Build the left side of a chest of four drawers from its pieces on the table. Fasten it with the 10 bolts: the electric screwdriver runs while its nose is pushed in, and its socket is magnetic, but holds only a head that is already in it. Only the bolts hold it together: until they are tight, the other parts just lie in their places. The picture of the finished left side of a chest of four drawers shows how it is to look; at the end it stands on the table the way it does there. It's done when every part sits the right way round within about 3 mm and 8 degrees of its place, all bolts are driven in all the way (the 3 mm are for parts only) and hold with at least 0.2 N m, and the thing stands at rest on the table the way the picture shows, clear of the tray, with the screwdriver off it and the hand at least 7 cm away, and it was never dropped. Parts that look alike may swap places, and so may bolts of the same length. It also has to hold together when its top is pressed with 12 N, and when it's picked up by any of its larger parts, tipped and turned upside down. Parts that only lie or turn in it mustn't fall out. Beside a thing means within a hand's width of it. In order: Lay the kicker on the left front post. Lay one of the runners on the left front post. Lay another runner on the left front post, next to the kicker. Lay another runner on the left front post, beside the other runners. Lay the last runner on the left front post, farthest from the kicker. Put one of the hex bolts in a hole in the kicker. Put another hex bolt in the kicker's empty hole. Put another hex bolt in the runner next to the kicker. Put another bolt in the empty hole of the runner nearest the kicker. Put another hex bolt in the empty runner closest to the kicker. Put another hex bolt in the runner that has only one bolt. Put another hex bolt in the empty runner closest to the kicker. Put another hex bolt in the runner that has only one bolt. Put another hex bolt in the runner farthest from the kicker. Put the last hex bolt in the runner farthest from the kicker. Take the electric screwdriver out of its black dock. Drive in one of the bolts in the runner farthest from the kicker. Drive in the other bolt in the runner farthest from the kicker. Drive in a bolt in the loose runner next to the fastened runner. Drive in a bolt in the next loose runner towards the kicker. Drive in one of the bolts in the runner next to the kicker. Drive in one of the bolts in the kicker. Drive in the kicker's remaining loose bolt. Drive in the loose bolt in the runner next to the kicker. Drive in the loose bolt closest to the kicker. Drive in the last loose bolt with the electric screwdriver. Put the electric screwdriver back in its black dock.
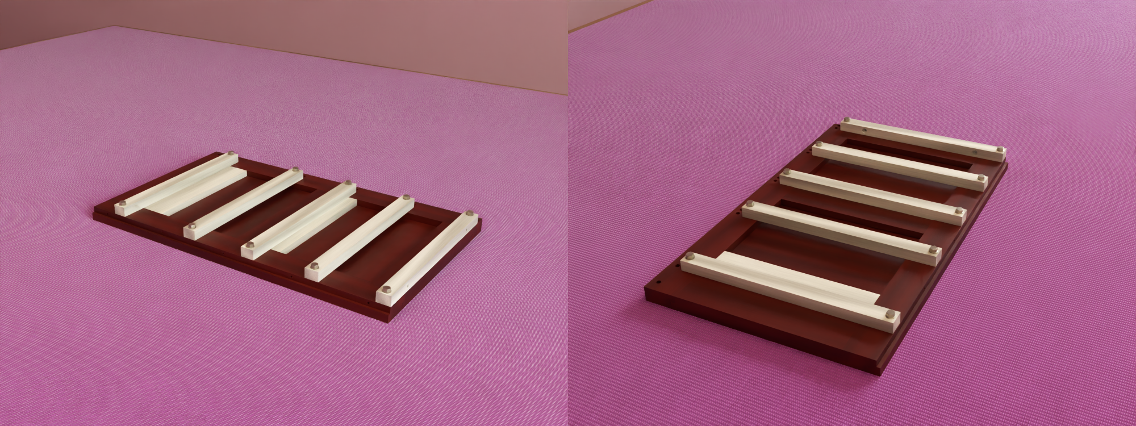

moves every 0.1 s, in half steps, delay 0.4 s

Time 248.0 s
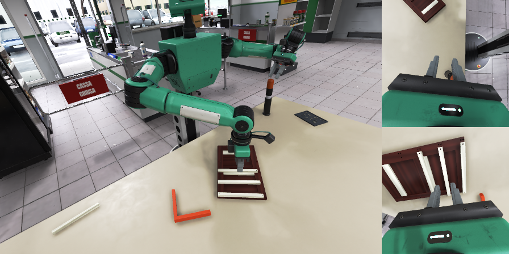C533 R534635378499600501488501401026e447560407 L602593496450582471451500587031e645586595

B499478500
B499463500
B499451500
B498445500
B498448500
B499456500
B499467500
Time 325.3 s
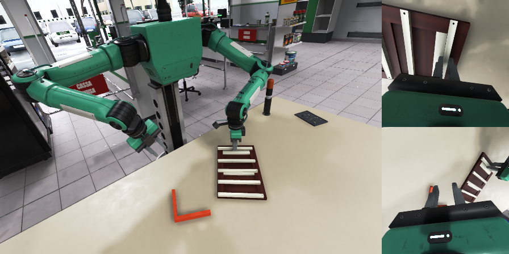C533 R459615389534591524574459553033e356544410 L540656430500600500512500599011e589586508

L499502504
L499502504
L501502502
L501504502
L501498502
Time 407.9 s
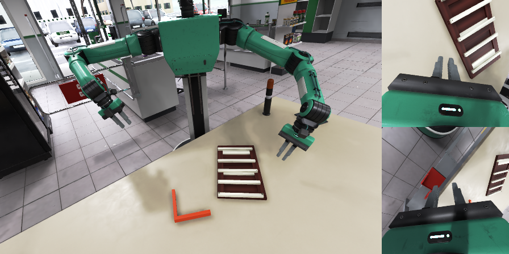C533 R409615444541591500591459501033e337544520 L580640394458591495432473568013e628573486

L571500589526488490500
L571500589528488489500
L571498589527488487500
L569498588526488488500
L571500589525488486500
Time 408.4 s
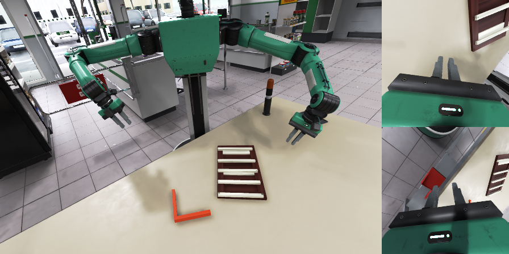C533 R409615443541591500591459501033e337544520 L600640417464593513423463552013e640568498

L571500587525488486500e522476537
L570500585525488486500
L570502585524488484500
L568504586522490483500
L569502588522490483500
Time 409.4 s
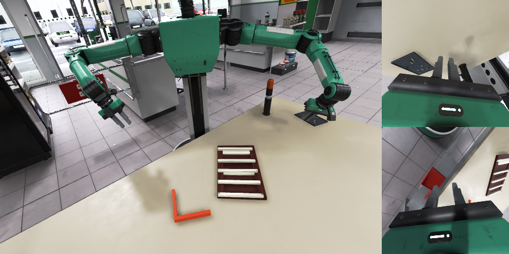C533 R409615444541591500591459501033e337544520 L640641465483585549405472514013e654556524

L565512582519492480500
L555520571517494480500
L534536544516494483500
L517546522512496486500
L506544506506498492500
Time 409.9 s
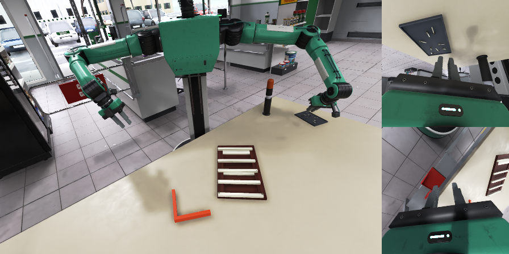C533 R409615444541591500591459501033e337544520 L659643488492577564401489501013e656553533

L501530504e494514479
L499514503
hold
hold
hold
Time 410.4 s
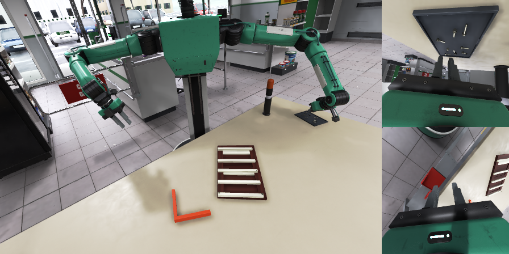C533 R409615443541591500591459501033e337545520 L666653496498570571400501496013e655557530

hold
hold
hold
hold
hold
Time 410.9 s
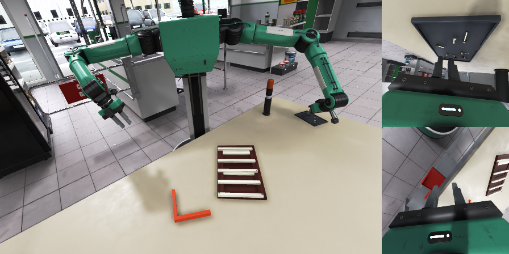C533 R409615444541591500591459501033e337544520 L666655496498570571400501496013e655557529

hold
hold
hold
hold
hold
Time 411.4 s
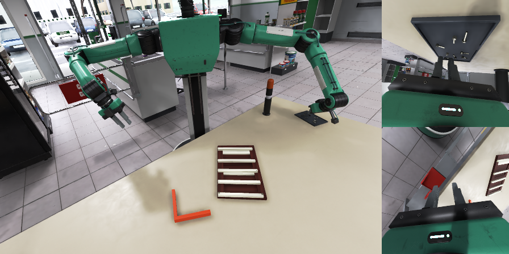C533 R409615444541591500591459501033e337544520 L666654496498570571400501496013e655557529

hold
hold
hold
hold
hold
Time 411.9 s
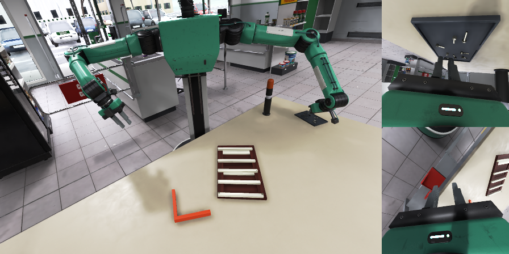C533 R409615444541591500591459501033e337544520 L666654496498570571400501496013e655557529

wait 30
L497502503500498500500
L495506504
L496508501500498500500
L498508501
L499506503
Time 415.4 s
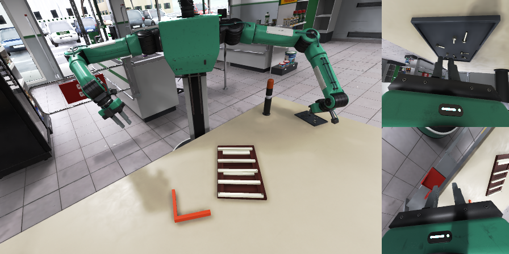C533 R409615444541591500591459501033e337544520 L666655496498570571400501496013e655557529

L499504503
L498504501
L498504501
L499504503
hold
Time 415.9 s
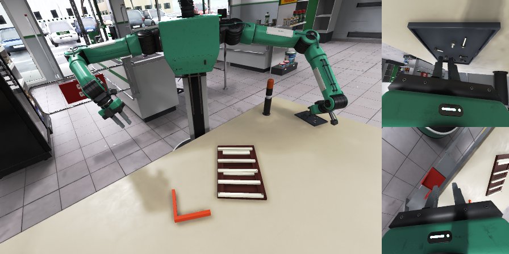C533 R409615444541591500591459501033e337544520 L665657496497570571400501495013e654559528

L499498503
hold
hold
hold
hold
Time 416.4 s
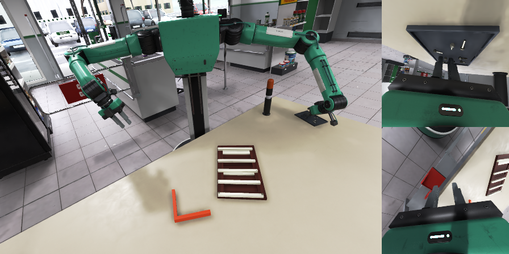C533 R409615444541591500591459501033e337544520 L665658496497570571400501495013e654559528

hold
hold
L501498502500500500496
hold
L498498501500500500497
L498498501
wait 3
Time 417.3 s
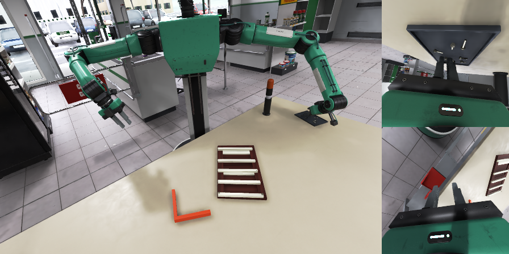C533 R409615444541591500591459501033e337544520 L665658496497570571400501495008e654559528

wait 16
L499488503
L499468503499502503500
L490452495497504509500
L470444478493508517500
L448452462490512522500
L432468448489514524500
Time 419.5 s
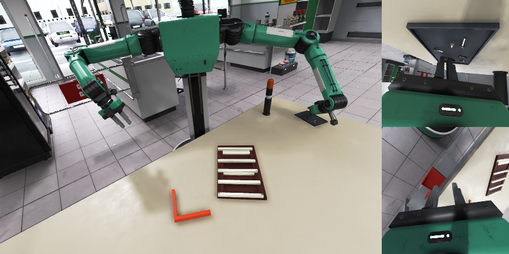C533 R410615443541591500591459501033e337544520 L665655496497570571400501495006e655558529

L418480437489516526500
L415488434487516527500
L415490434487516527500
L418490437487516525500
L418492437487516525500
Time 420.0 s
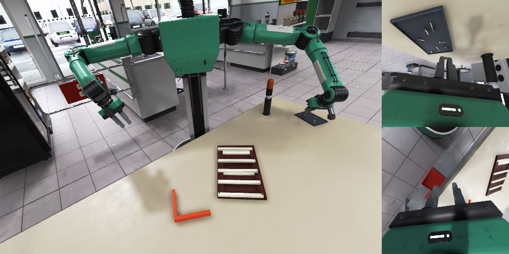C533 R409615444541591500591459501033e337544520 L651645485490575565402481508006e655555529

L418492437485516526500e485516457
L418492437484516524500
L420492437484516524500
L418494437484516524500
L417492436482516522500
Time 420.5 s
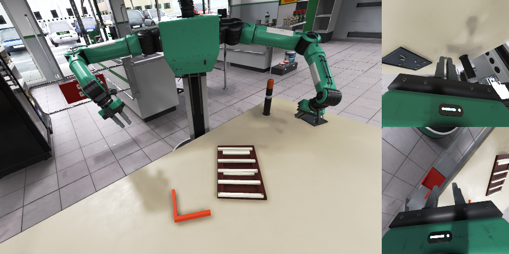C533 R409615444541591500591459501033e337544520 L628643467481579558412460526006e652560519

L418492437482516522500
L418490437482516522500
L416492438481518520500
L416494438479518519500e466518450
L416494438479518519500
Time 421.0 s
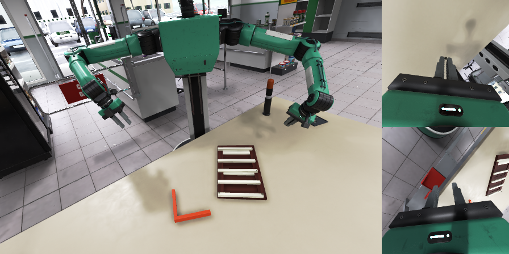C533 R409615443541591500591459501033e337544520 L608641451473582550426449544006e647565510

L416494438479518519500
L416494438479518519500
L418494437479516519500
L420496437478516517500e453516450
L418496437478518515500
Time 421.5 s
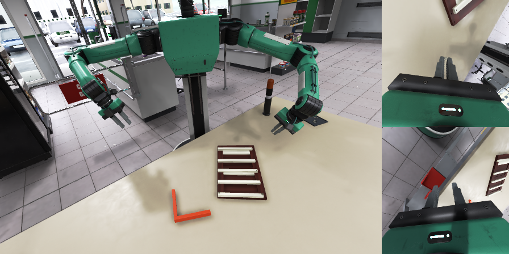C533 R409615444541591500591459501033e337544520 L583640433464584540447446566006e636572495

L420496439478518515500
L418496437476518516500
L420496437476518516500
L418496437475518514500
L418498437475516514500e433506454
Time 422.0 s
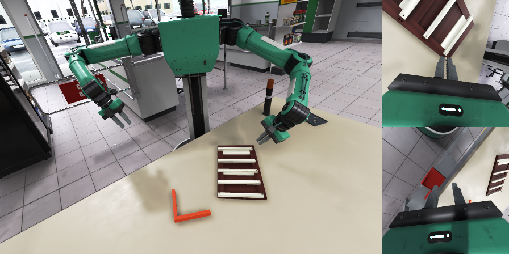C533 R409615443541591500591459501033e337544520 L563639417457585531466453581006e626575485

L418500439474516512500
L420500439474518512500
L419500441474518512500
L421504441474516510500
L423508442474516510500
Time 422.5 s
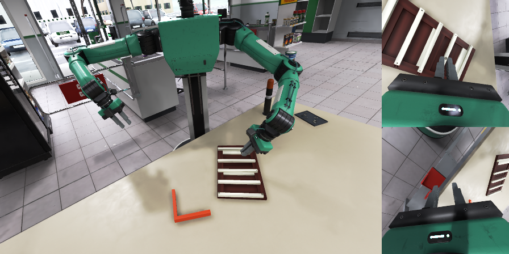C533 R409615443541591500591459501033e337544520 L538639398449584520489471595006e606579471

L438518450476514510500
L464536471479512506500
L489546491485508505500
L500540500
L505528503
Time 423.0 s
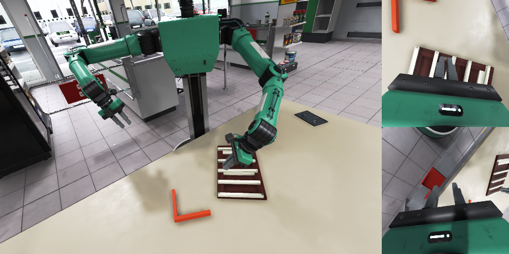C533 R409615443541591500591459501033e337544520 L518640384443582511505490599006e589581463

L503512503
hold
hold
hold
hold
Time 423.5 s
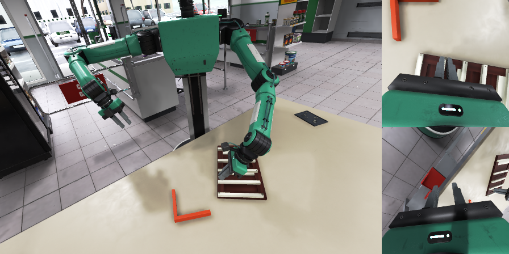C533 R409615443541591500591459501033e337544520 L515650381442581507510499599006e580585463

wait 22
L501500502
L500502500
L499504498
L502504499
L503502501
L501502504
hold
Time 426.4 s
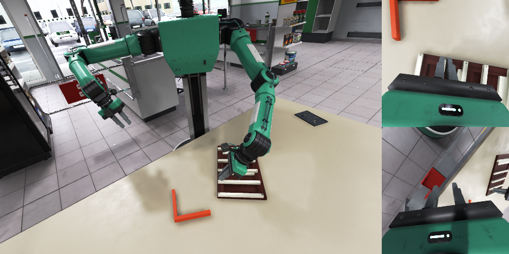C533 R409615444541591500591459501033e337544520 L515651381442581507510499599006e579585463

L501500504
hold
L503500501
L503502501
L501502504
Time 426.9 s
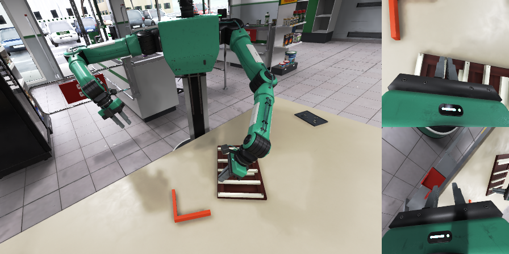C533 R409615444541591500591459501033e337544520 L515652380442581507510499599006e578585462

hold
hold
hold
hold
hold
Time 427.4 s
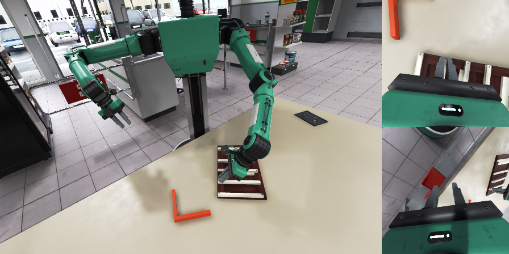C533 R409615443541591500591459501033e337544520 L515653380442581507510499599006e577586462

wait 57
L503498501500500500507
hold
hold
L501482504500498500500e505488494
L501460504504494499500
L514448512510488499500
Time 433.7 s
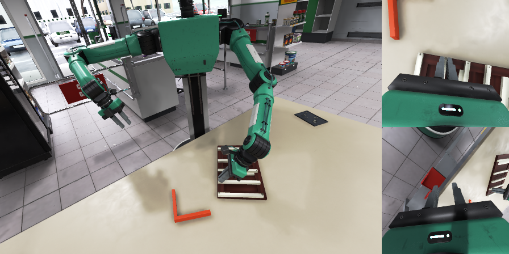C533 R409615444541591500591459501033e337544520 L515653380442581507510499599013e577585462

L530450530519480500500
L550462545525474499503
L561478554527472498500
L568488558527472498496
L570492558527472498500e575500540
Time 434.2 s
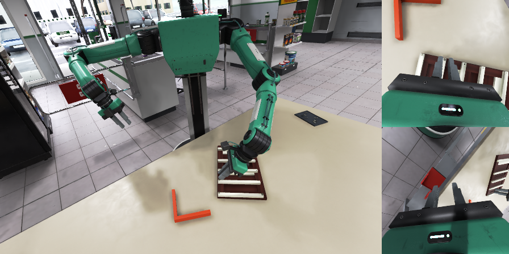C533 R409615443541591500591459501033e337544520 L517645382442581507503494600013e587583464

L570494558527472498500
L568496558525474499500
L568496558525474499500
L570496558527472498500
L571496560526472496500e558486545
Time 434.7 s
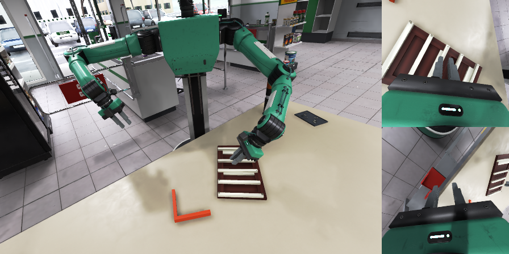C533 R409615444541591500591459501033e337544520 L533640396442581511477471593012e608583474

L569498560526474496500
L568498558526474496500
L568500558526474496500
L568498558526474496500
L569498560528474496500
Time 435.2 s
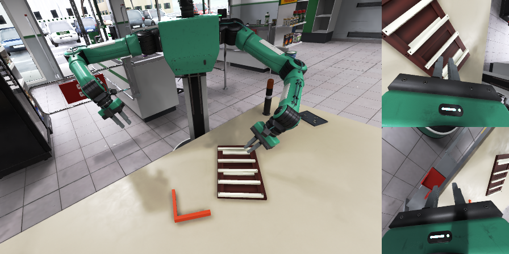C533 R409615444541591500591459501033e337544520 L550640409441580513455454577012e623582485

L567498561526474496500
L569500560525474494500e540472548
L568500558525474494500
L568500558527474494500
L568502558527474494500
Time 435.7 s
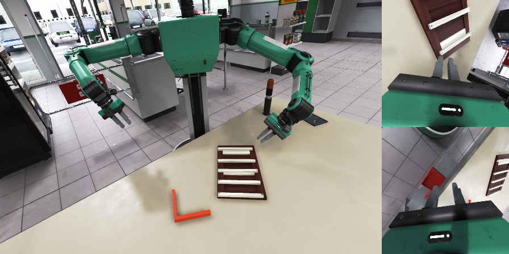C533 R409615444541591500591459501033e337544520 L571640426440578518435440547012e639576503

L568500557525474494500
L566500557525474494500
L566498557525474494500
L568498558527474492500
L566498557527476492500
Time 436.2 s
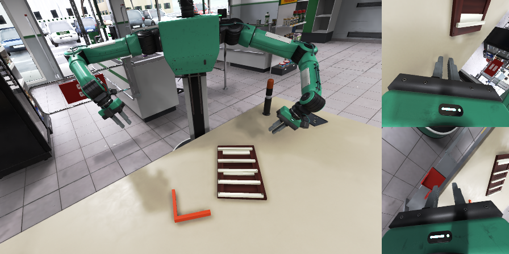C533 R409615444541591500591459501033e337544520 L589640442440577522424437514012e648568516

L566500559527476492500
L566500559527474492500
L569502560527474492500
L566502559525476492500
L567502561527474492500
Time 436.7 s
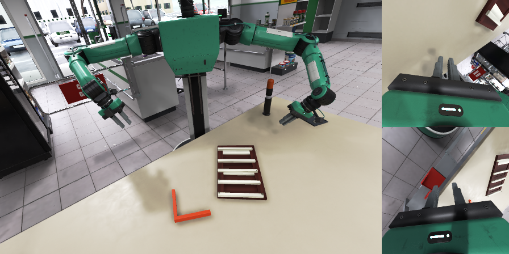C533 R409615444541591500591459501033e337544520 L606640455440576525420442483012e653562526

L566502559527474492500
L568502558526476490500
L568502558526476490500
L567504561526476490500
L566506559526476490500
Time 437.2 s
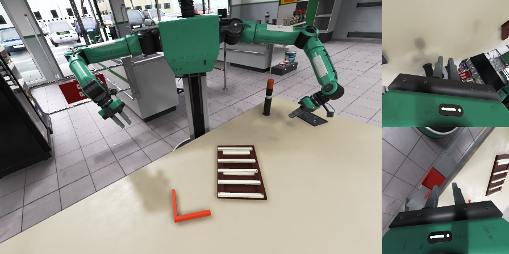C533 R409615444541591500591459501033e337544520 L626641473439573529426458448012e657552537

L566508559526476490500
L566512559526474490500
L550524547524478489500
L529542527522480489500
L512548513517486493500
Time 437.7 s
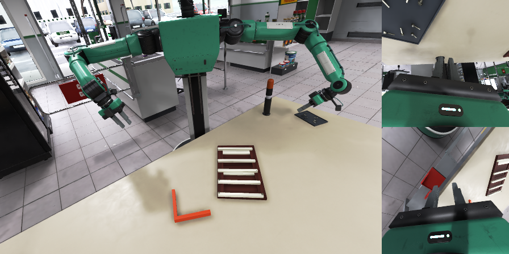C533 R409615444541591500591459501033e337544520 L643642486438572532436478427012e658548542

L504540505510494497500
L499524503
L496510501499500498500
hold
hold
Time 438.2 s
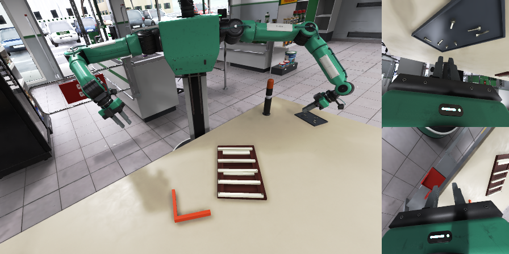C533 R410615443541591500591459501033e337544520 L654652496438570535452500413012e657553540

hold
hold
hold
L501498502
hold
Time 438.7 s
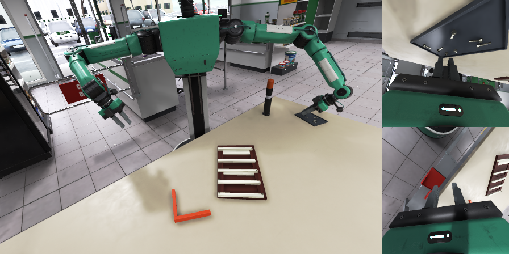C533 R409615444541591500591459501033e337544520 L654654496438570535452501412012e657554540

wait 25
L498504501
L496508501
L496508501e498504488
L498508501
L500506500
L499506503
L499504503
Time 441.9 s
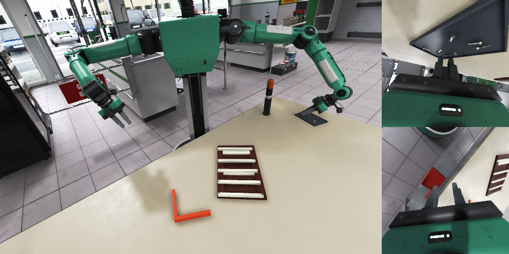C533 R410615444541591500591459501033e337544520 L654656496438570535452501412012e657555539

L499504503
L499502503
L499498503
hold
hold
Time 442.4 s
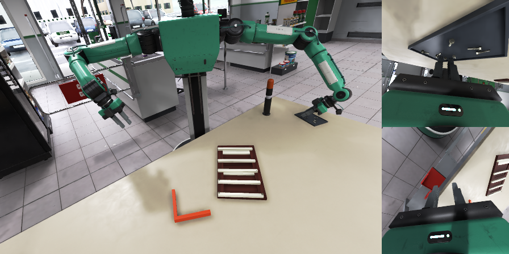C533 R409615444541591500591459501033e337544520 L654658496438570535452501412012e656556538

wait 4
L500498500500500500497
L500498500500500500497
L498498501500500500497
L499498503
hold
hold
